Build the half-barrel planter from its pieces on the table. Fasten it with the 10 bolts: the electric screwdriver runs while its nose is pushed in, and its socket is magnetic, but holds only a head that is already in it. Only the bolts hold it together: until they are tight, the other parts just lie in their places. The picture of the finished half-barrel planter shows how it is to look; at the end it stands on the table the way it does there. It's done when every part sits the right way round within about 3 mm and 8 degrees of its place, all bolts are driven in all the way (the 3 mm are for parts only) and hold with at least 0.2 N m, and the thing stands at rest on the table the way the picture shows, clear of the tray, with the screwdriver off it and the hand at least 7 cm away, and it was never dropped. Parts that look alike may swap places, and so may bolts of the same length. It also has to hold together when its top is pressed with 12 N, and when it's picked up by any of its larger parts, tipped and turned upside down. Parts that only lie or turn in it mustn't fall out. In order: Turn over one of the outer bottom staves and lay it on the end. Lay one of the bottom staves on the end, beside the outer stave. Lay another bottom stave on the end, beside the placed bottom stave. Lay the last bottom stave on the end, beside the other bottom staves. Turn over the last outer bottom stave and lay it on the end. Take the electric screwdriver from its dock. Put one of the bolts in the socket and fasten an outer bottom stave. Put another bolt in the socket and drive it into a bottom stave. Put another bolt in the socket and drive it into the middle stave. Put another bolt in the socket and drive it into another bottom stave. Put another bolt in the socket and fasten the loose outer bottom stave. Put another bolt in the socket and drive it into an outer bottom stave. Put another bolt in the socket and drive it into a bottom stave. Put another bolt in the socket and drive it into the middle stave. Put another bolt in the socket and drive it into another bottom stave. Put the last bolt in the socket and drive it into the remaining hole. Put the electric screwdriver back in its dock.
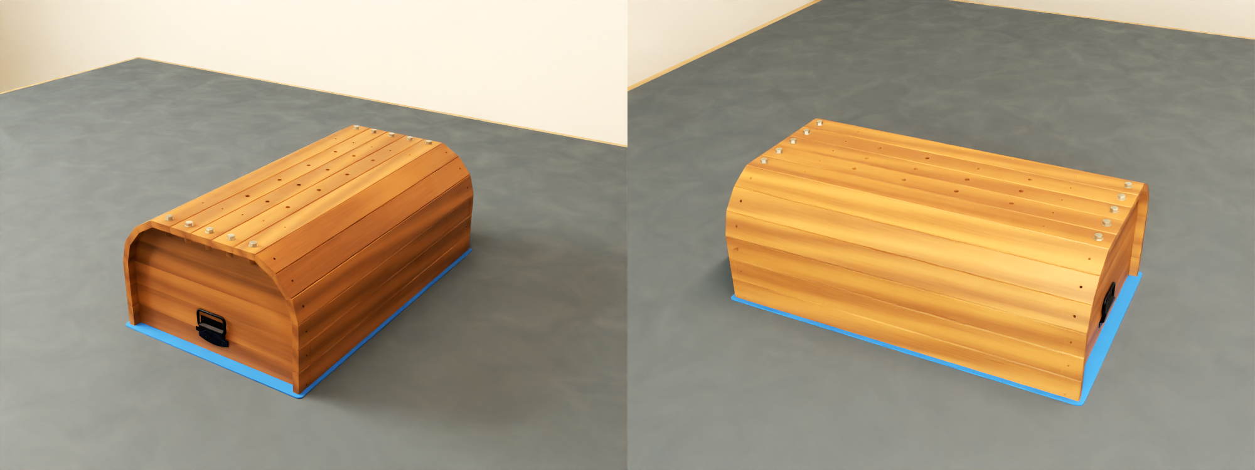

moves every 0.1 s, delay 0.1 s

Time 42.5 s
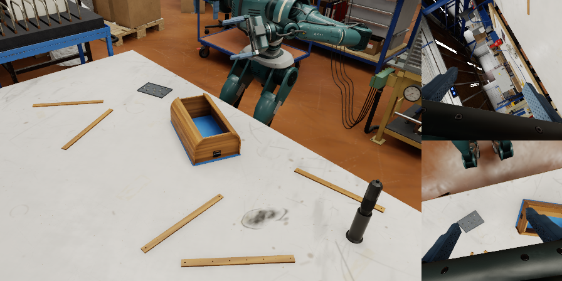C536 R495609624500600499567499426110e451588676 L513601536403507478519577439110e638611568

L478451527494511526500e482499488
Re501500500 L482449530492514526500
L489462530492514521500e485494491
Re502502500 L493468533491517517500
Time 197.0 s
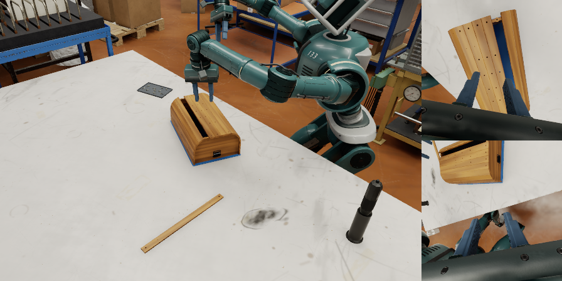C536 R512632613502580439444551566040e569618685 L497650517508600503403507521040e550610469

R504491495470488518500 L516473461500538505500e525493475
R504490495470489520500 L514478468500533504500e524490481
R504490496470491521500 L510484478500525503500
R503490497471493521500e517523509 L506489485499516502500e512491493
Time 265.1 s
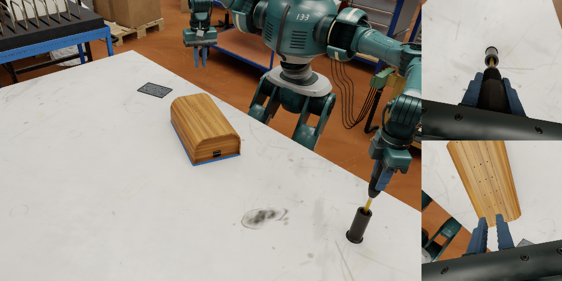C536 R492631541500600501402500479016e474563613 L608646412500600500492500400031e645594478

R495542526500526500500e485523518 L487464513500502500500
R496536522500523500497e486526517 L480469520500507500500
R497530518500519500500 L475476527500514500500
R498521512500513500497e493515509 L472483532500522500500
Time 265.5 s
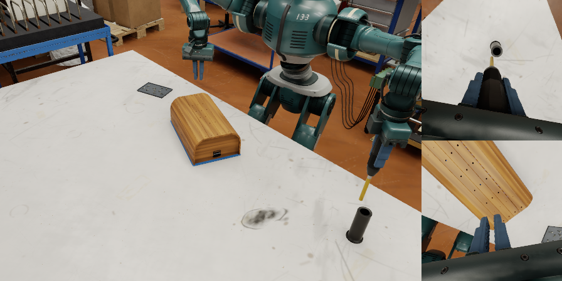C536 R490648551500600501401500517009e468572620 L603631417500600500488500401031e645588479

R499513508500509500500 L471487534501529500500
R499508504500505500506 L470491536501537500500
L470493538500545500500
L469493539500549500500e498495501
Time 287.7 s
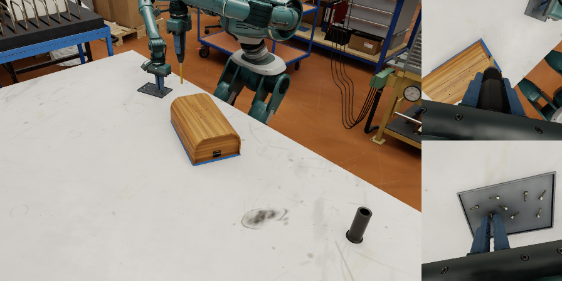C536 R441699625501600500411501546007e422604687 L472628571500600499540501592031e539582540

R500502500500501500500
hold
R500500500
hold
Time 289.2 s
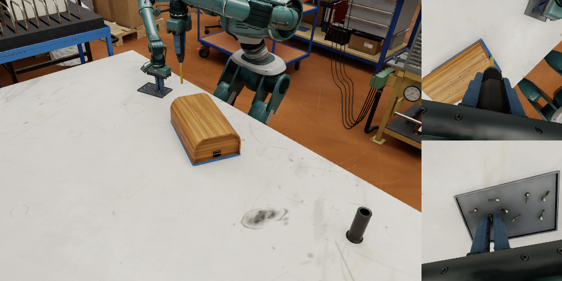C536 R440702625501600500412501547007e422606686 L472628571500600499540501592031e539582540

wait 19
R500500500500499500500
R500500501
R500500501500499500500
R500500501500499500500
hold
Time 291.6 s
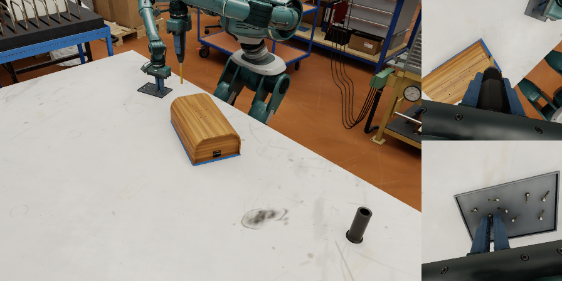C536 R440702625501600500411501546007e422606686 L472628571500600499540501592031e539582540

hold
R500500500500500500497
hold
hold
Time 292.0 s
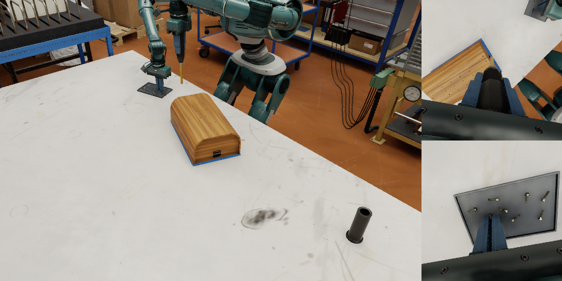C536 R440702625501600500411501545002e422606686 L472628571500600499540501592031e539582540

hold
R500500500500500500497
hold
hold
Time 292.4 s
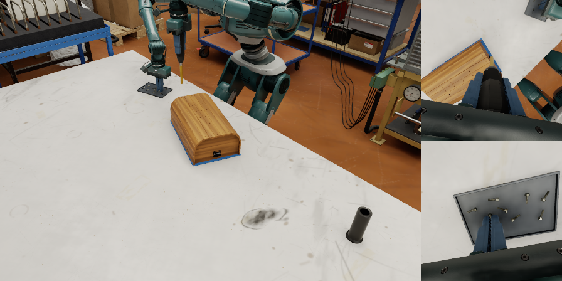C536 R440702625501600500411501545002e422606686 L472628571500600499540501592031e539582540

R501500500500500500505
hold
hold
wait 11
R500499500 L499499502
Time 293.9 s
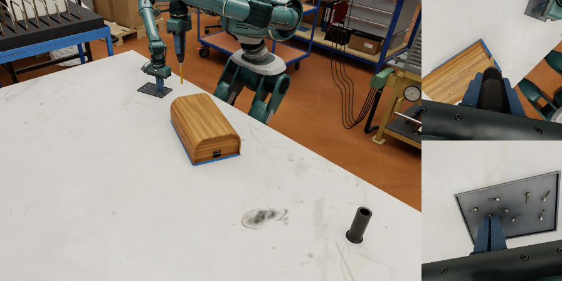C536 R441702625501600500411501545002e422606686 L472628571500600499540501592031e539582540

R500498500 L496498504
R500495500 L492497509
R500492500 L486495515
R500488498499498499500 L481495522
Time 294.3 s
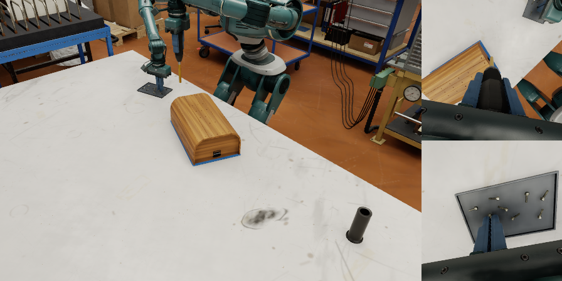C536 R440701625501600500411501545002e422605686 L470627572500600499540501592031e537582541

R501485495496496498500 L477497525
R502483491493492495500 L477499526500501501500
R504481487488488491500 L479501524
R506479483482483489500 L484502519
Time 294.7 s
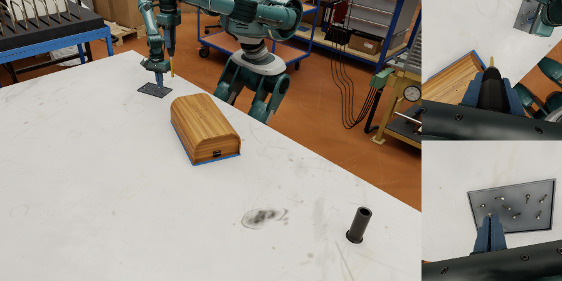C536 R441694622506600493408508537002e422603690 L460626583500600499541501591031e527581549

R508479481477479487500 L489503512
R509481479474477487500 L494502506
R509483477472478489500
R509484476471479491500
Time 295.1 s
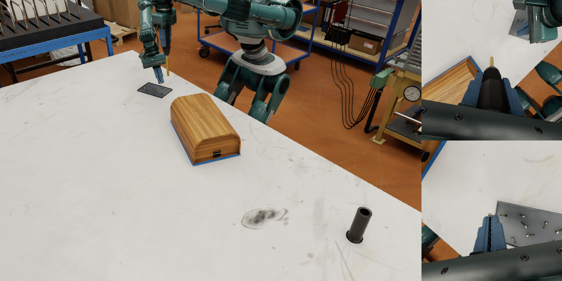C536 R444685614529590466405532502002e423606701 L456628588500600499541501591031e522582554

R508484477470481492500
R508484476468482493500
R508484475465483495500
R509484475463485496500
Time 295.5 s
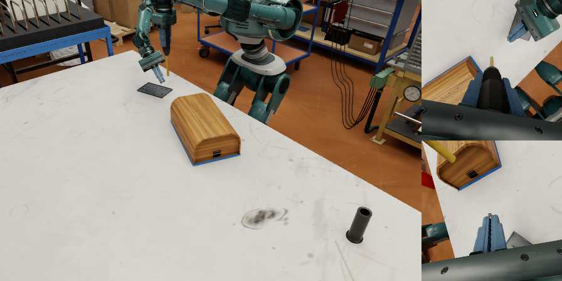C536 R447678604550565443414533462002e425616706 L456628588500600499541501591031e522582554

R509483475463487497500
R509484477466490498500
R510485479473493499500
R509488483480496499500
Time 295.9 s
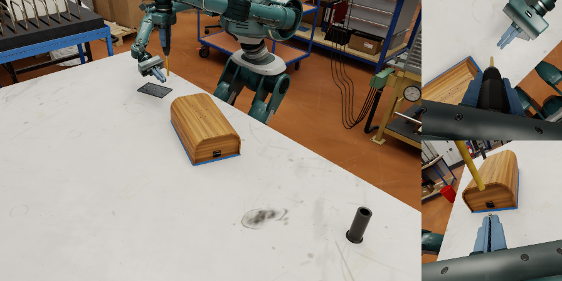C536 R451672594563530428423511437002e428631704 L456628588500600499541501591031e522582554

R508490486487498499500
R507493490492499500500
R505495494
R503498497
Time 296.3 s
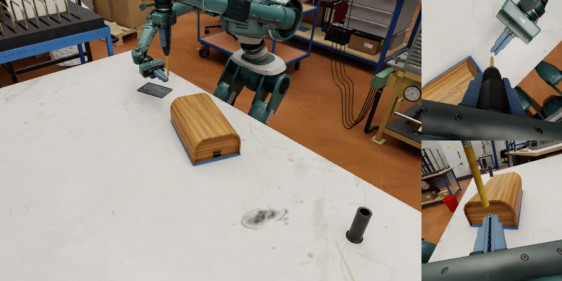C536 R454668589565517426425500434002e431639701 L456628588500600499541501591031e522582554

R501499498
R500500499
hold
hold
hold
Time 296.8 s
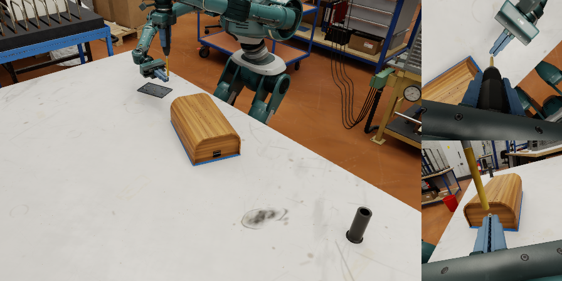C536 R454668588565517426425500434002e431639700 L456628588500600499541501591031e522582554

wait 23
R501499500
R502498499
R504497499e498496498
R505497498
R504497499
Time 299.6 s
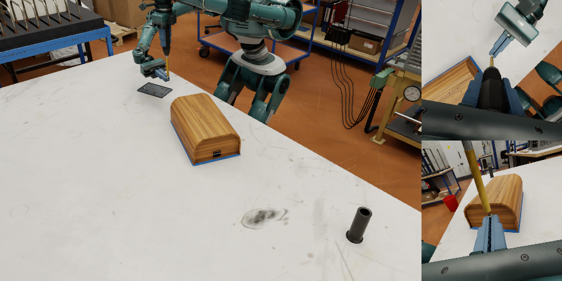C536 R455667588565517426425500434002e430638700 L456628588500600499541501591031e522582554

R502496499
R500496500
R500497500
R500497500
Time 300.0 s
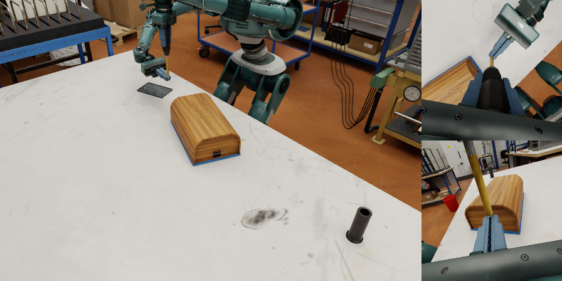C536 R456666588565517426425500434002e430637700 L456628588500600499541501591031e522582553

R500497500 L500500500500498500500
L500500500500480500500
L500501500500460500500
L500501500500449500500
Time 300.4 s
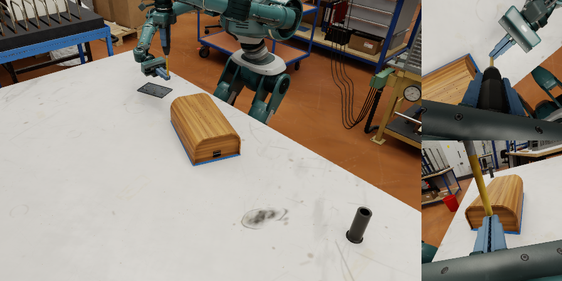C536 R456665588565517426425500434002e430637700 L456627588500600499522501597031e522581554

L500500500500446500500
L500500500500445500500
L500500501500449500500
L500500501500482500500
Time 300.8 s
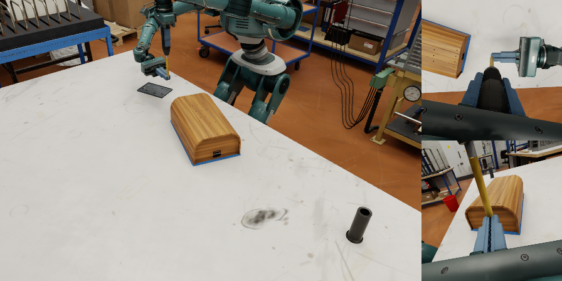C536 R456665588565517426425500434002e430637700 L456628588500600499448500585031e523579554

L500500501500521500500
L500500500500542500500
L501500500501543500500
L501500500501528500500
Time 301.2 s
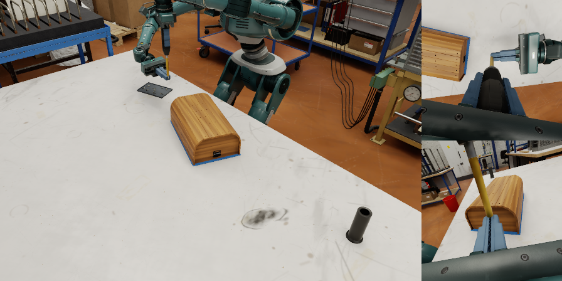C536 R456665588565517426425500434001e430637700 L456628588500600499473501596031e523579554

hold
R500499500499500499500
L500500501500500500500
hold
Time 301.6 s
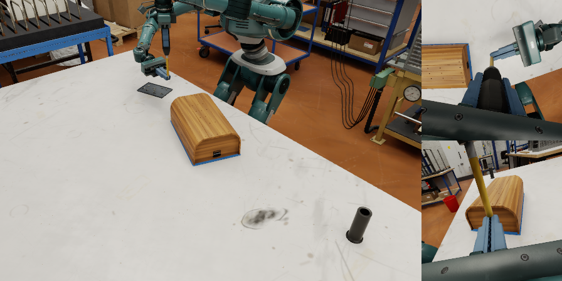C536 R456665588565517426425500434002e430637700 L456628588500600499489501599031e523580554

R500499500500500500500
hold
hold
hold
L500500500
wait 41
R500500500500500500514
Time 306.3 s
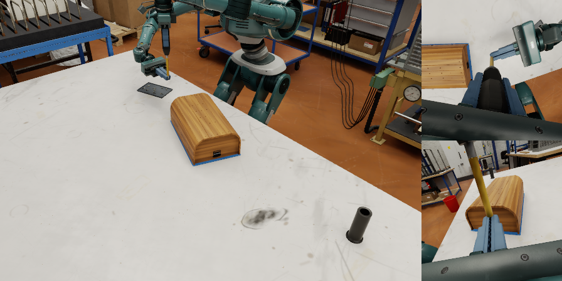C536 R456665588565517426425500434002e430637700 L456628588500600499489501599031e523580554

R500500500500500500510
hold
hold
hold
hold
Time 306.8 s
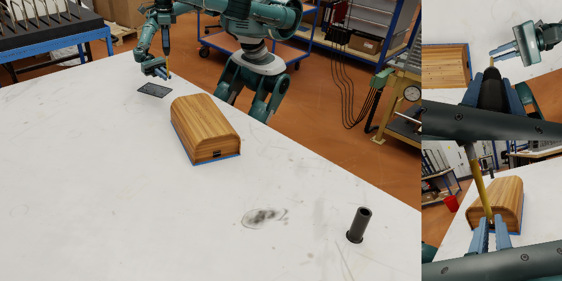C536 R456665588565517426425500434012e430637700 L456628588500600499489501599031e522581554

R498501502
R495501505
R492501508500500500497 L501498498
R490502511501500500506 L504498492
R487503514503500500500 L507499484
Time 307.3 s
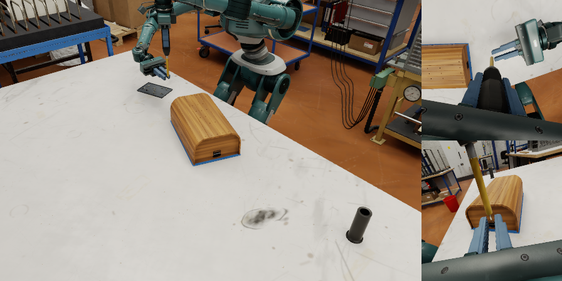C536 R454666589565517426425500434010e430637701 L456628588500600499489501599031e523581553

R485504517508501500500 L512500474
R484505519513503500500 L516500465e523499480
R485506519520505500500 L520499456
R485508520526507501500 L523499451
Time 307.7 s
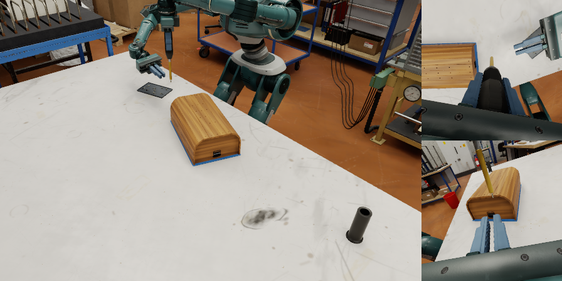C536 R448667596564525427424507436008e429632706 L460628578500600499490500599031e529581547

R484511521531509501500 L524499449
R483514523535512502500 L523498448
R482515523537516503500 L522497448
R482516523536518504500 L522498449
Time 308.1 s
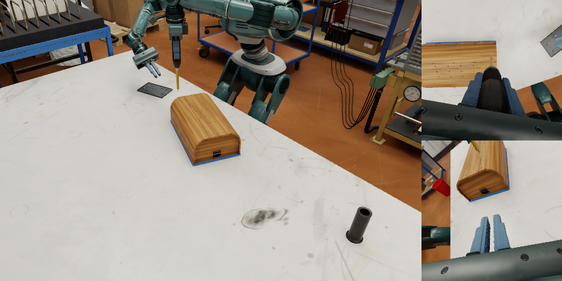C536 R442672605555555437416530454008e427620710 L470628557500600500490500599031e542582538

R483517523533519505500e495474494 L523499448
R484517522531520506500 L523499448e525503490
R484516521529522507500 L523498448
R484517520527523509500 L523498449500500500500
